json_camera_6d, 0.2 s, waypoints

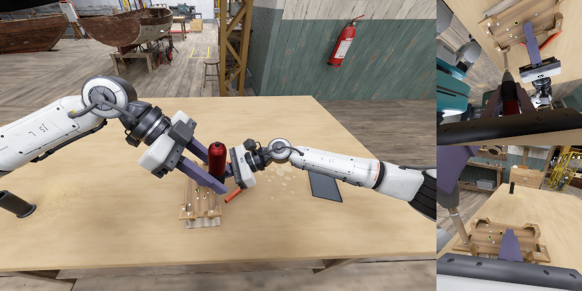R -55 116 507, -89 39 26, -9 -68 73, 0. L 10 77 350, 70 60 38, 20 -67 71, 36. Base. Camera 1277, 0 -73 -68
{"right": {"position": [-0.055, 0.116, 0.507], "rotation": [-0.455, -0.621, -0.638, -0.086, -0.683, 0.726], "gripper": 0.000}, "left": {"position": [0.010, 0.077, 0.350], "rotation": [-0.683, 0.425, 0.593, 0.199, -0.674, 0.712], "gripper": 0.036}, "base": [0.000, 0.000, 0.000]}

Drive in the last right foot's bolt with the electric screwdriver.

{"right": {"position": [-0.054, 0.120, 0.511], "rotation": [-0.467, -0.617, -0.633, -0.087, -0.680, 0.728], "gripper": 0.000}, "left": {"position": [0.009, 0.078, 0.351], "rotation": [-0.682, 0.427, 0.594, 0.198, -0.674, 0.712], "gripper": 0.000}, "base": [0.000, 0.000, 0.000]}
